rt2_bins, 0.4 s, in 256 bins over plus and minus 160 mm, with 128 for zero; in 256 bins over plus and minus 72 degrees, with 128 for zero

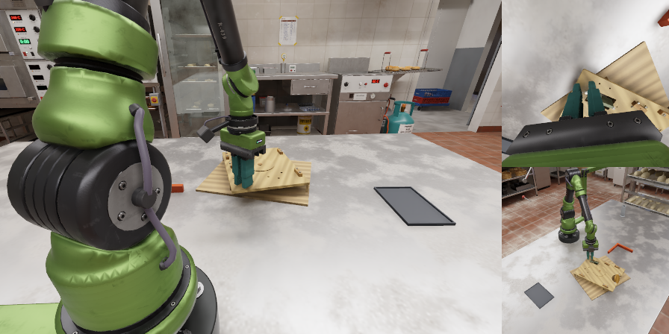R 312 -117 51, 0 0 -100, 69 73 0, 15. Camera -174 -122 314, 90 -2 -43, -3 -100 -1

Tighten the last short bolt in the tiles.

0 126 127 127 128 128 157 215
